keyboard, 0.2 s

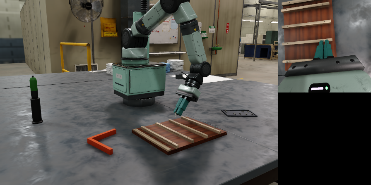R 174 309 962, -48 81 -35, -61 -2 79, 6. Camera 371, 0 22 97, 100 0 0

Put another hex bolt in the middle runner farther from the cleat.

> a7 f11 s3 k1 q3 j1 x6
